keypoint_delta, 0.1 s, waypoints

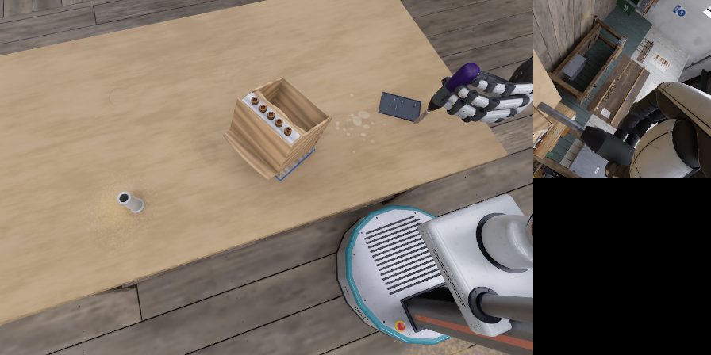R 433 493 399, -98 3 19, -19 0 -98, 30, tips 22 43 175, 30 94 177, 6 95 177, -18 96 173, -40 94 155. Base. Camera 838, 2 94 35, 100 -3 0

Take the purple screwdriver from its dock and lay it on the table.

R501498500497503487502502515t499521493i499485495m500494498r500497499l500501500 B500500500
